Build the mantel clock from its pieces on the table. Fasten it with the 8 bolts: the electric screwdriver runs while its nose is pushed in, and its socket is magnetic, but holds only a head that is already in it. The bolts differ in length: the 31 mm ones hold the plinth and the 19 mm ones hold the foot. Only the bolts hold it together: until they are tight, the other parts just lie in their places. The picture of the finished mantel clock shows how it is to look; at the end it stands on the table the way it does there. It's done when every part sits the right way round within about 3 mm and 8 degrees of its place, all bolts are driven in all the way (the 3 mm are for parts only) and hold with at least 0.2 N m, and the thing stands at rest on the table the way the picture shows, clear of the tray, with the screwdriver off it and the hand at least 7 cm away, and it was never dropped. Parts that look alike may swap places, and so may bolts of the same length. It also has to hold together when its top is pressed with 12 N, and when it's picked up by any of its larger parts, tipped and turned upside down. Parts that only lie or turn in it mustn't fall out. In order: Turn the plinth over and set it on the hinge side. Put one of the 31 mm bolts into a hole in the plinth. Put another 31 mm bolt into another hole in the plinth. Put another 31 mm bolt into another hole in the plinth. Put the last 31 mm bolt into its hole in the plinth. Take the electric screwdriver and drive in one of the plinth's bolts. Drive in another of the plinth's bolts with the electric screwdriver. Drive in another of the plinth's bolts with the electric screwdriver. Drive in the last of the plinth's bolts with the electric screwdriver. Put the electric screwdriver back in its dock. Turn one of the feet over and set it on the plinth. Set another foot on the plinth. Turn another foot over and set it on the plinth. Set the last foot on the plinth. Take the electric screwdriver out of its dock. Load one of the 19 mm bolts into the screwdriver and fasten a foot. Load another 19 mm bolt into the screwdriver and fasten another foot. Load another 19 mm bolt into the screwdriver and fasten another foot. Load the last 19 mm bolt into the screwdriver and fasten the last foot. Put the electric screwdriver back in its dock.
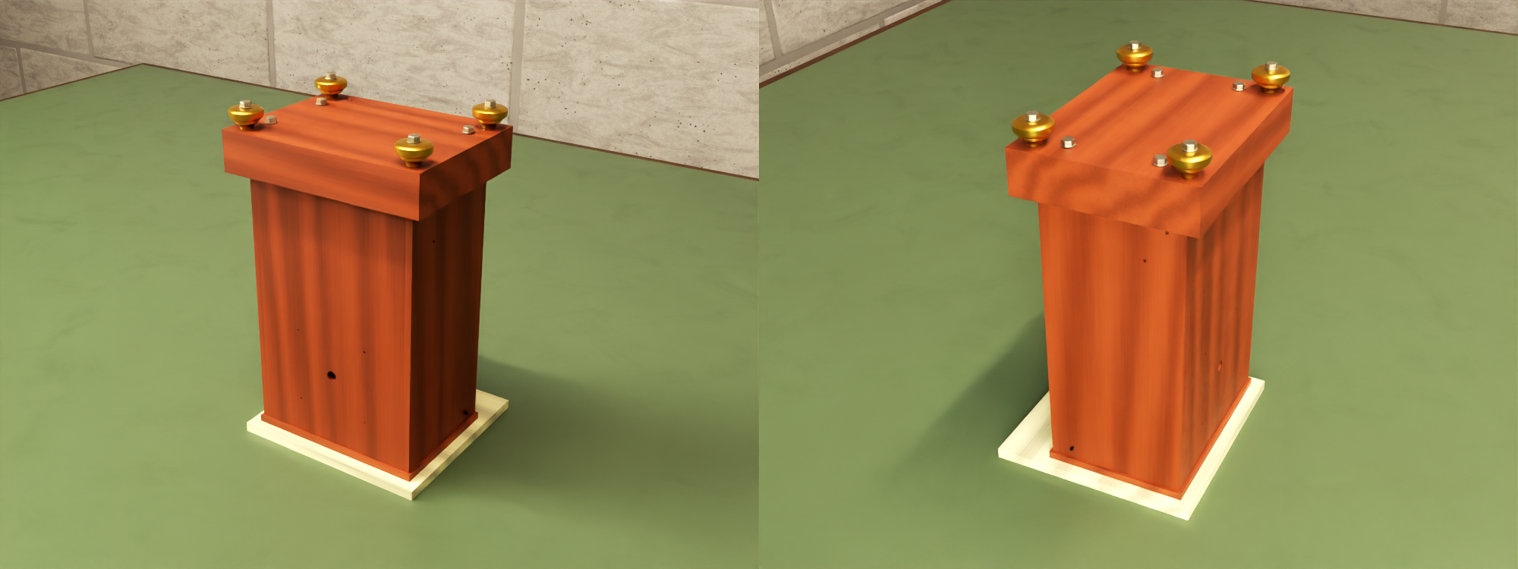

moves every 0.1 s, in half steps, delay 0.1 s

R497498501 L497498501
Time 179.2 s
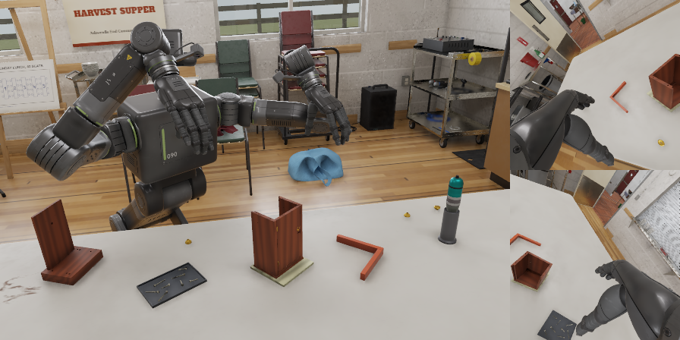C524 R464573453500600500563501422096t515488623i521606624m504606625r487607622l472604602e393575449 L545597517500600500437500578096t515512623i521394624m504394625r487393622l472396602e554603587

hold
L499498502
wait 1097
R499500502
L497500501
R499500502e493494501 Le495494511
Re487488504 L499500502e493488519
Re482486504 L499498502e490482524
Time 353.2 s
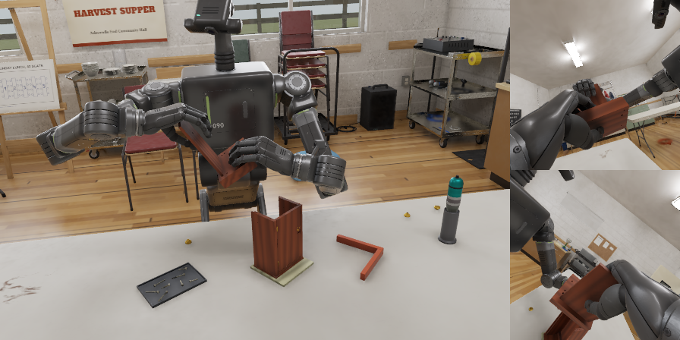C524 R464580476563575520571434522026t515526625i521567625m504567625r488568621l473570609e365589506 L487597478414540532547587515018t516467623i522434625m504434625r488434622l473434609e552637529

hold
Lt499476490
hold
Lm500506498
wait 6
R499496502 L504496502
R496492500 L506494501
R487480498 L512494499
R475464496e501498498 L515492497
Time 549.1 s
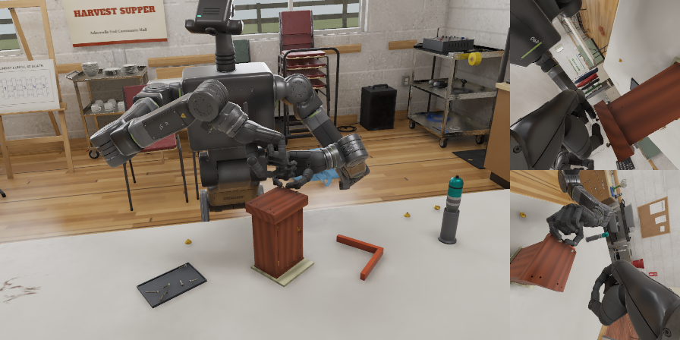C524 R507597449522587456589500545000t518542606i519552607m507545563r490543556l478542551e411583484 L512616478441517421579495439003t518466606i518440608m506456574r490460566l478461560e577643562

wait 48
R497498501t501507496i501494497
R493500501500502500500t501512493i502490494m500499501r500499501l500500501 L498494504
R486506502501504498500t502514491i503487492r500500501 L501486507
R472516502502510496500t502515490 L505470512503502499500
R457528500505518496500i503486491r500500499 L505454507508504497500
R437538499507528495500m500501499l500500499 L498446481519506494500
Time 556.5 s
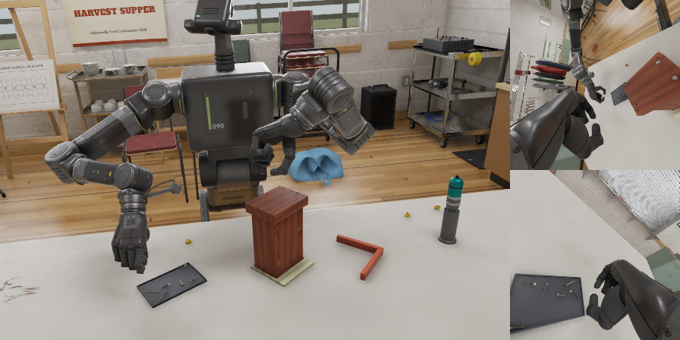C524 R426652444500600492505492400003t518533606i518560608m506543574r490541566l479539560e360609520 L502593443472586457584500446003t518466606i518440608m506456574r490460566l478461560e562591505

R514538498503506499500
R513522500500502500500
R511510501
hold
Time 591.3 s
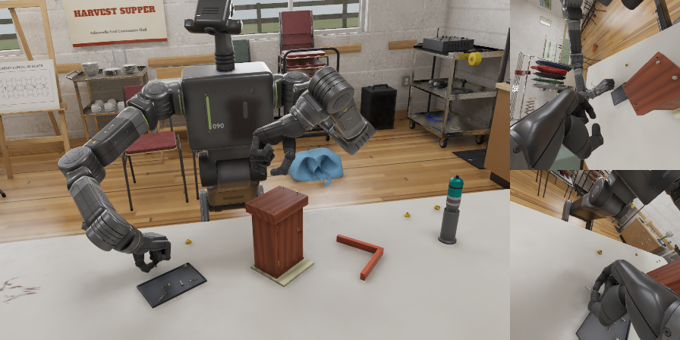C524 R428662464504600505552493585000t518540606i519553607m507545563r490543556l478542551e378606502 L503593443472586457584500446003t518466606i518440608m506456574r490460566l478461560e562591505

R527430539489502486500
R540422550486502479500
R550420555481504475500e454480533
R557424552481504472500
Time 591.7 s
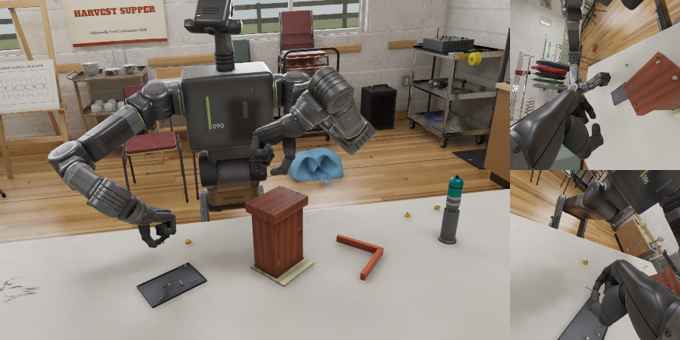C524 R434648471516599496553495585000t518540606i519553607m507545563r490543556l478542551e369603507 L502593443472586457584500446003t518466606i518440608m506456574r490460566l478461560e562591505

R560428544481504472500
R562434536481502470500
R562438527480502469500
R562442518480504469500
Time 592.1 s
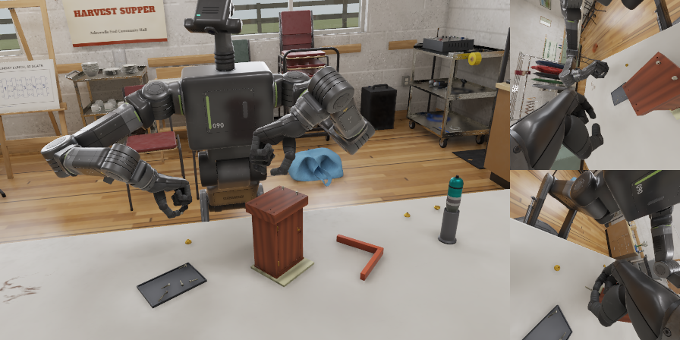C524 R450631480538590479554497584000t518540606i519553607m507545563r490543556l478542551e362601513 L503593443472586457584500446003t518466606i518440608m506456574r490460566l478461560e562591505

R562446514479504471500
R563450508479504471500e505502496
R566450502480504469500
R566452493479502471500
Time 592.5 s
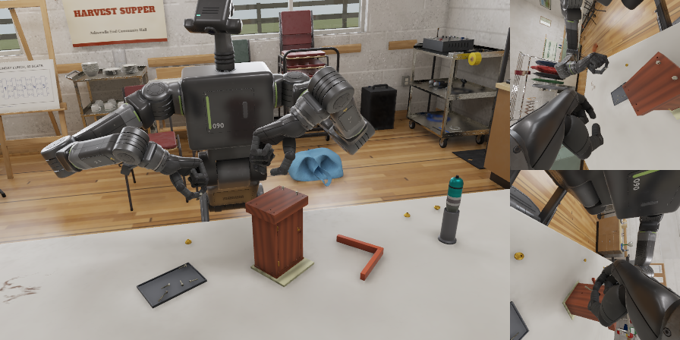C524 R462621481553578466556499583000t518540606i519553607m507545563r490543556l478542551e362601513 L503593443472586457584500446003t518466606i518440608m506456574r490460566l478461560e562591505

R569456488479502471500
R570458482479504471500
R572460474479504471500t500505497
R574462466477504470500
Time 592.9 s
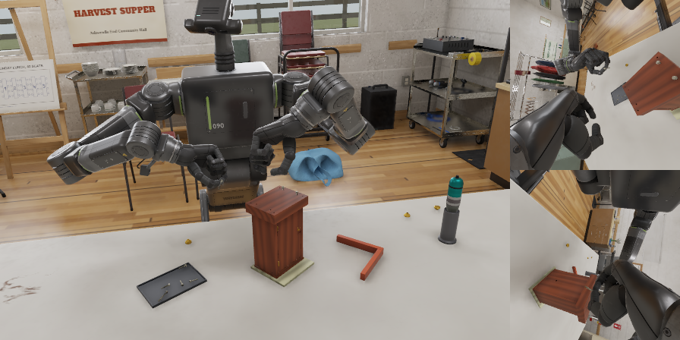C524 R479610476568556452558500582000t518540606i519553607m507545563r490543556l478542551e370606508 L503593443472586457584500446003t518466606i518440608m506456574r490460566l478461560e562591505

R576468458479504471500i501495497e549526474
R577474447479504471500
R578480439480504474500
R572494438482502477500
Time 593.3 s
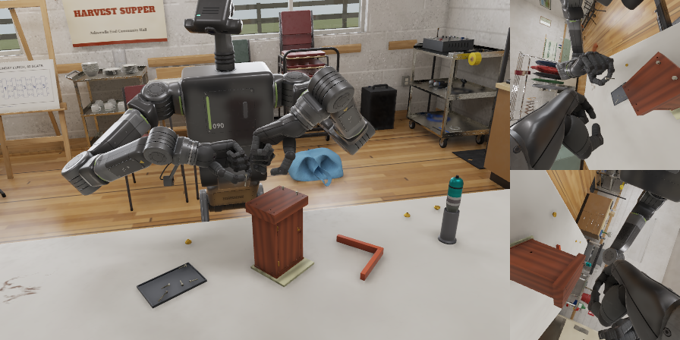C524 R494605466575536444560500580000t518540606i519553607m507545563r490543556l478542551e379610503 L503593443472586457584500446003t518466606i518440608m506456574r490460566l478461560e562591505

R564508441485502481500
R543524455489502486500
R522534475493502492500
R505532494
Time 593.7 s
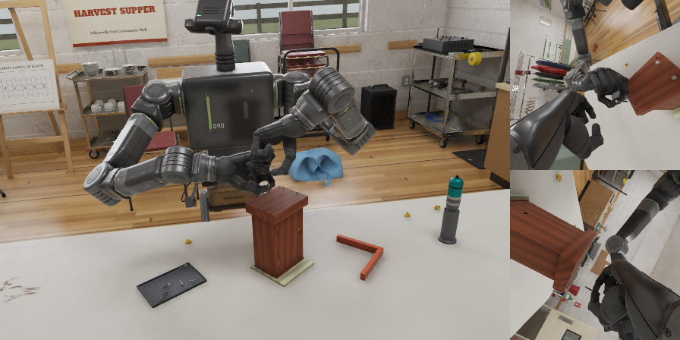C524 R506607454578521441560499580000t518540606i519553607m507545563r490543556l478542551e393618500 L503593443472586457584500446003t518466606i518440608m506456574r490460566l478461560e562591505

R499520502
R499508502
hold
hold
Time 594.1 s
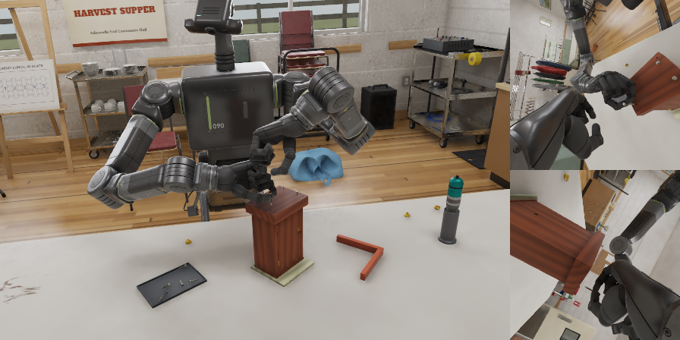C524 R506611453578520440561500579000t518540606i519553607m507545563r490543556l478542551e394622502 L503593443472586457584500446003t518466606i518440608m506456574r490460566l478461560e562591505

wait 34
R499500502
R498502504
R496506503e495500502
R496508503
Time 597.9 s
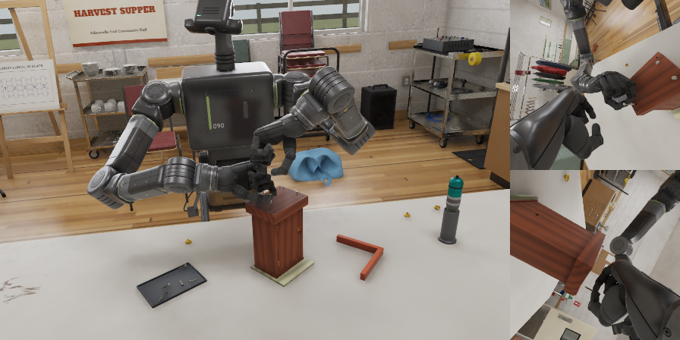C524 R506611453578520441561500579000t518540606i519553607m507545563r490543556l478542551e394622502 L503593443472586457584500446003t518466606i518440608m506456574r490460566l478461560e562591505

R497508501
R499504502
R499500502
hold
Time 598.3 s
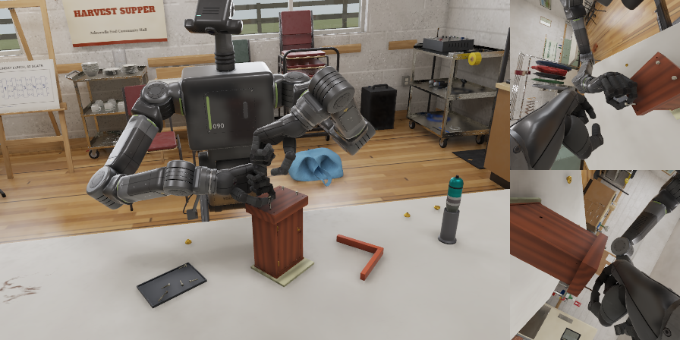C524 R506613453578520440561500579000t518540606i519553607m507545563r490543556l478542551e393622503 L503593443472586457584500446003t518466606i518440608m506456574r490460566l478461560e562591505

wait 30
R499500502
hold
R499500502
R501500503
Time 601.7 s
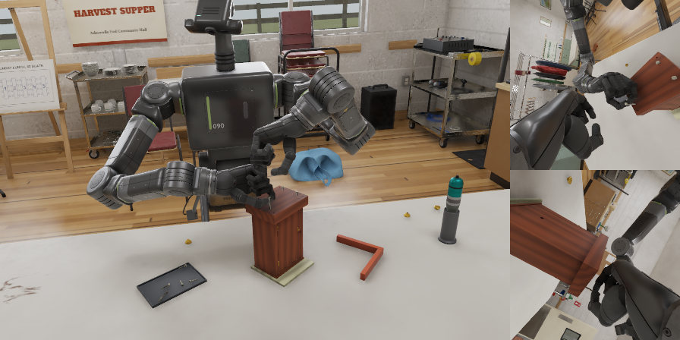C524 R505614453578520440561500579000t518540606i519553607m507545563r490543556l478542551e393622503 L503593443472586457584500446003t518466606i518440608m506456574r490460566l478461560e562591505

hold
R501500503
R501500503
R501500503
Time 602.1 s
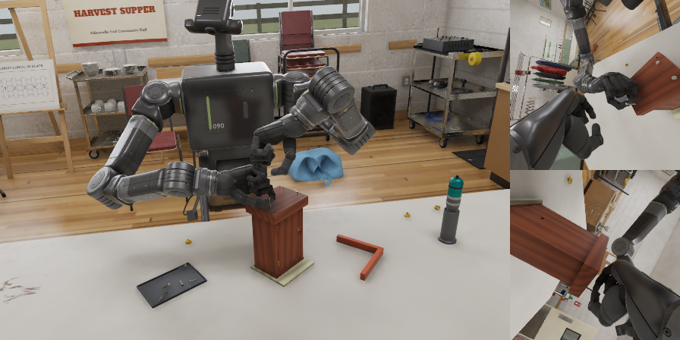C524 R506614453578520440561500579000t518540606i519553607m507545563r490543556l478542551e393623503 L503593443472586457584500446003t518466606i518440608m506456574r490460566l478461560e562591505

R499502502
R499506502
R501508503
R501508503
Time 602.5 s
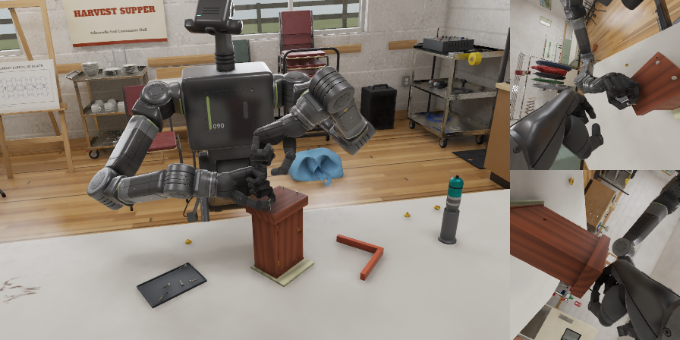C524 R506616453578520441561500579000t518540606i519553607m507545563r490543556l478542551e393624503 L503593443472586457584500446003t518466606i518440608m506456574r490460566l478461560e562591505

R501508503
hold
hold
hold
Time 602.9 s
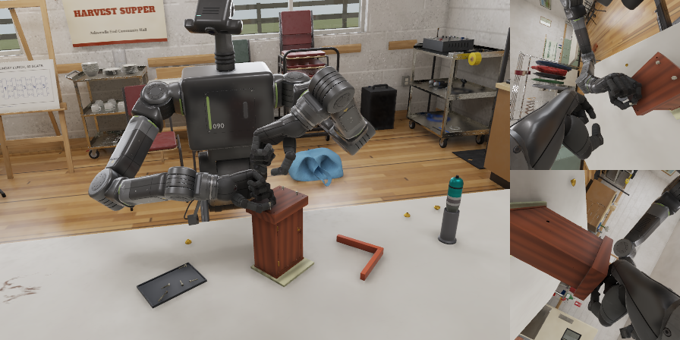C524 R506617453578520440561500579000t518540606i519553607m507545563r490543556l478542551e394624504 L503593443472586457584500446003t518466606i518440608m506456574r490460566l478461560e562591505

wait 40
Rt500503498i500497498
Rt500501500i500499500
Rt500499500i500501500
Rt500498500i500502500
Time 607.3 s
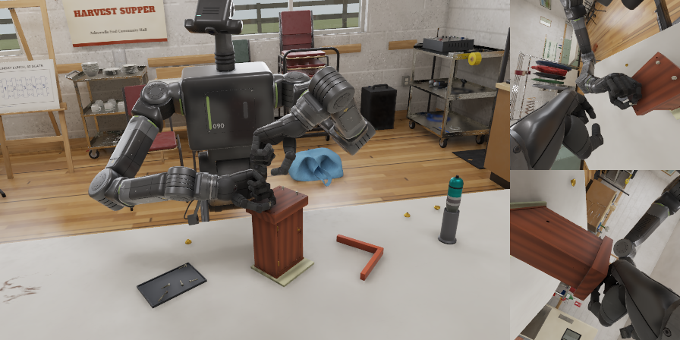C524 R506617454578520441561500579000t518540606i519553608m507545563r490543556l478542551e394624504 L503593443472586457584500446003t518466606i518440608m506456574r490460566l478461560e562591505

Rt500497500i500503500
Rt500495500i499505500m500499503r500499502l500499501
Rm500499506r500497504l501498505
Rr500499503l500499503
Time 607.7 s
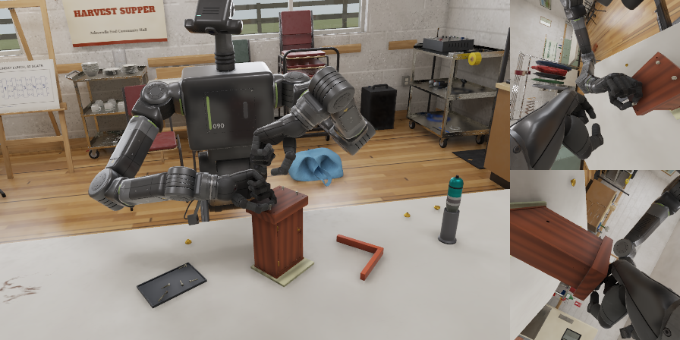C524 R506617454578520440561500579000t518536606i519557607m507545565r490543557l478542552e394624504 L503593443472586457584500446003t518466606i518440608m506456574r490460566l478461560e562591505

Rt500499501m499500506r500497504l501497504
Rm499499505r500498504l500498503
Ri500501500
Rm500500502r500500502l500500502
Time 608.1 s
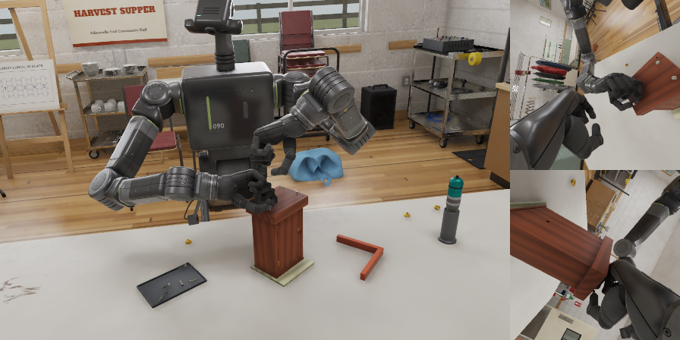C524 R506617454578520440561500579002t518535606i518559608m506543572r490539563l479538557e394624504 L503593443472586457584500446003t518466606i518440608m506456574r490460566l478461560e562591505

Rm500500502r500500502
Rl500500501
Rm500500501r500501501l500500501
Rr500501501
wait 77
R498494504
R495488506
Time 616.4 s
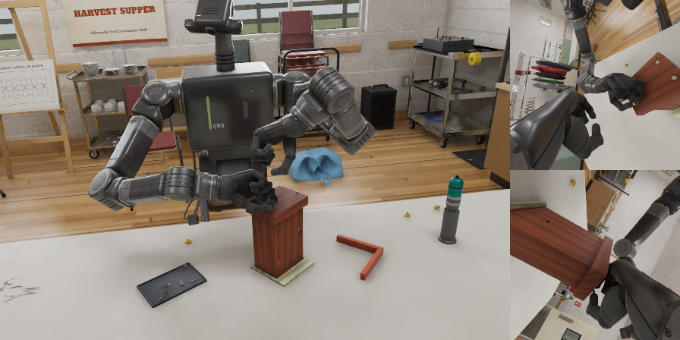C524 R506617454578520440561500579002t518535607i518560608m506543574r490540566l478539559e394624504 L503593443472586457584500446003t518466606i518440608m506456574r490460566l478461560e562591505

R487472509503502499500
R478460511506504501500
R458462508513508502500
R436474499521514504500e442468508
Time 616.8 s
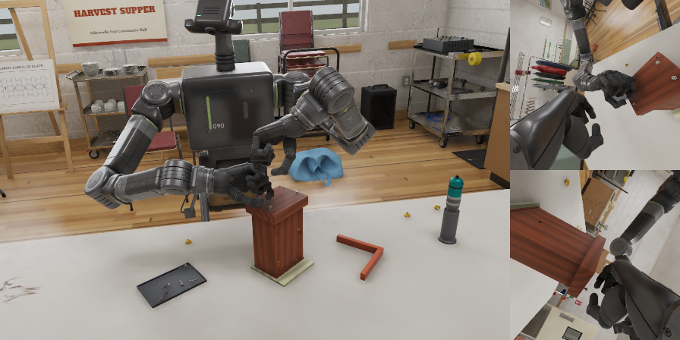C524 R503612455577522440562498578002t518535607i518560608m506543574r490540566l478539559e390622504 L503593443472586457584500446003t518466606i518440608m506456574r490460566l478461560e562591505

R419494488530522507500
R413512478537526507500
R413526473543530508500
R415532472546532510500t500499500
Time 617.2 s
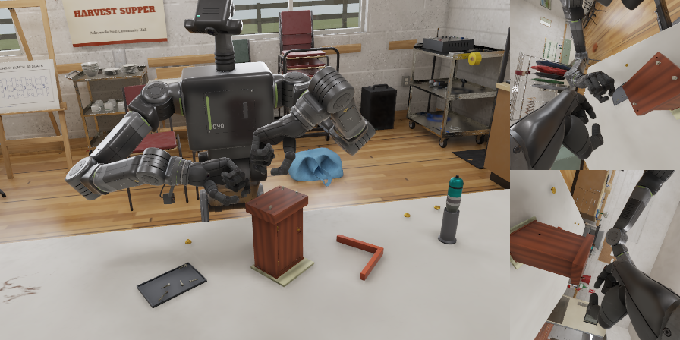C524 R486611452566538435573486567002t518535607i518560608m506543574r490540566l478539559e377615507 L503593443472586457584500446003t518466606i518440608m506456574r490460566l478461560e562591505

R420534472546534510500e454462519
R425536471548534511500
R430540471548534511500 L501498503
R434544471548534511500
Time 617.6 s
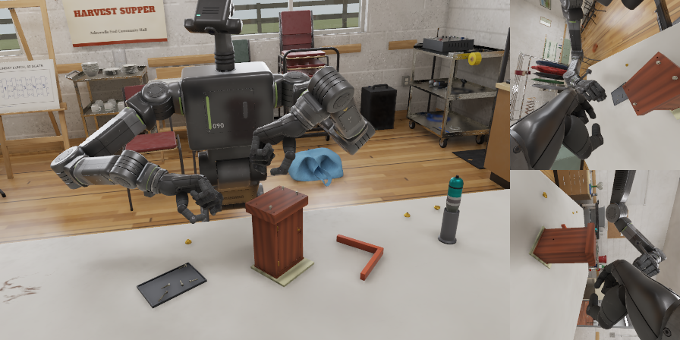C524 R468620446547565440588473539003t518534607i518560608m506543574r490540566l478539559e367608512 L503592443472586457584500446003t518466606i518440608m506456574r490460566l478461560e562591505

R436546472549534509500
R438550473546534510500
R435556473546534510500
R433564473546534510500
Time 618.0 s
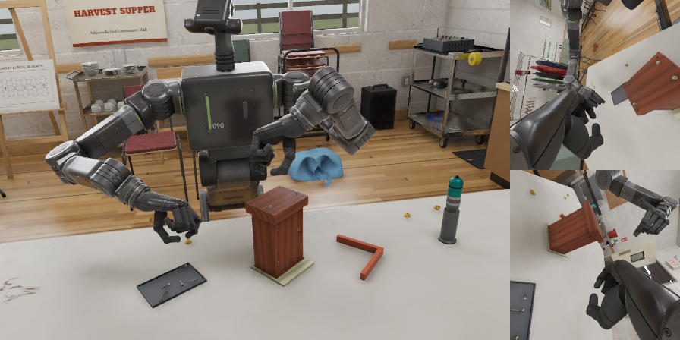C524 R453631440528586458596471505003t518534607i518560608m506543574r490540566l478539559e364605512 L502593443472586457584500446003t518466606i518440608m506456574r490460566l478461560e562591505

R437570474545532509500e507496490
R443576480540528509500
R460574491532522507500
R477572502526518506500
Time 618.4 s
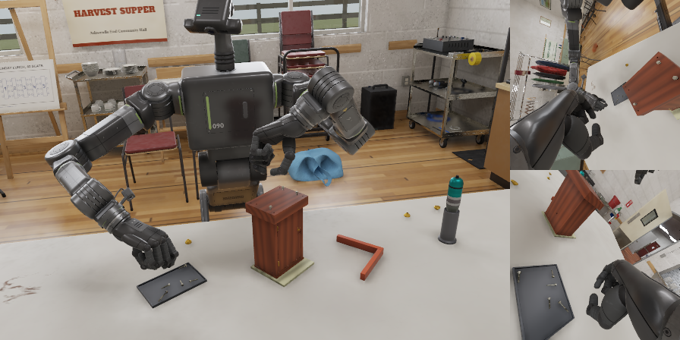C524 R437649435514598487594483472003t518534607i518560608m506543574r490540566l478539559e366605511 L502593443472586457584500446003t518466606i518440608m506456574r490460566l478461560e562591505

R495556511515512506500
R506540514
R509524513
R506512510
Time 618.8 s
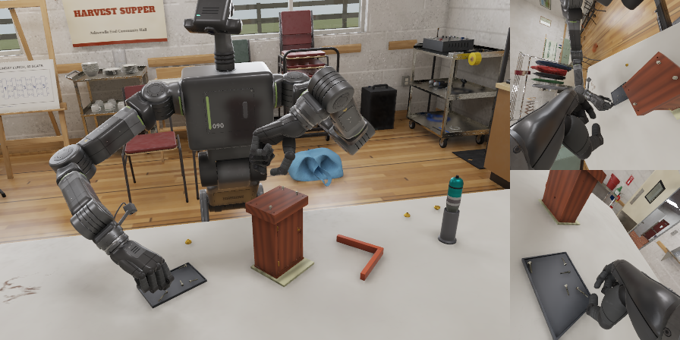C524 R436660437511599496592488464003t518534607i518560608m506543574r490540566l478539559e368608511 L502592443472586457584500446003t518466606i518440608m506456574r490460566l478461560e562591505

hold
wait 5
R502498501
hold
hold
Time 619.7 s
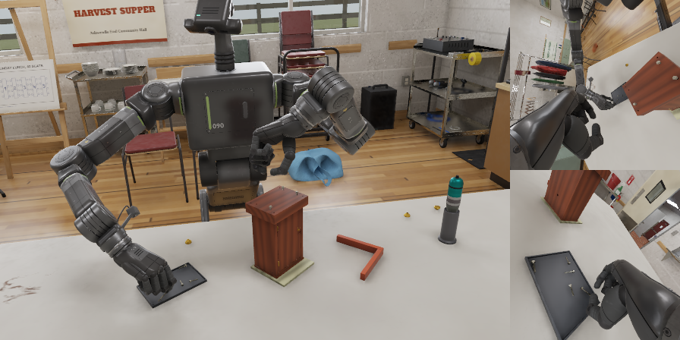C524 R436662438511599496592488464003t518534607i518560608m506543574r490540566l478539559e367609511 L502593443472586457584500446003t518466606i518440608m506456574r490460566l478461560e562591505

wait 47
R503500504
R504502506
R506508510
R510514512
R512516513
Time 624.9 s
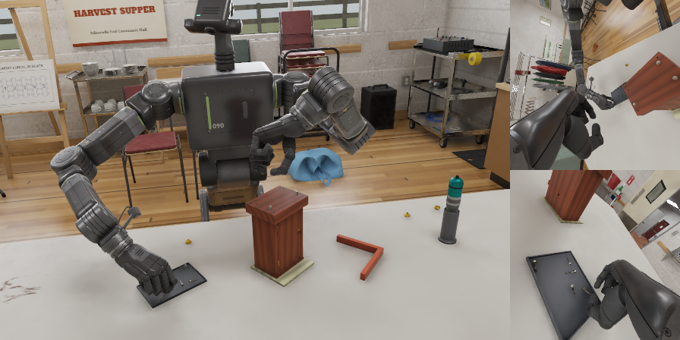C524 R437664438511599496592488464003t518534607i518560608m506543574r490540566l478539559e367609512 L502593443472586457584500446003t518466606i518440608m506456574r490460566l478461560e562591505

R509516509
R504512505
R504508502
hold
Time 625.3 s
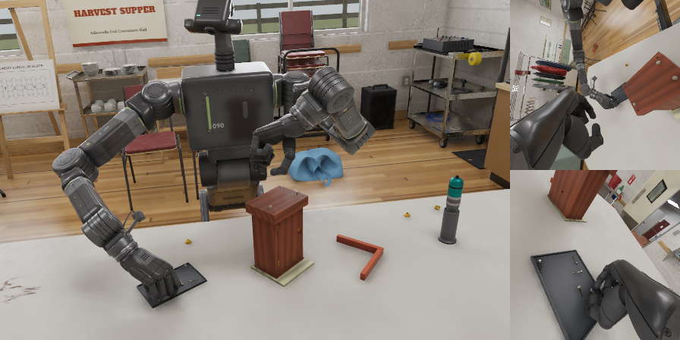C524 R438668440511599496592488464003t518534607i518560608m506543574r490540566l478539559e368611512 L502593443472586457584500446003t518466606i518440608m506456574r490460566l478461560e562591505

hold
R501498503
hold
Rt500499500
hold
R501500503t499499500
Rt499499501
R502502501
hold
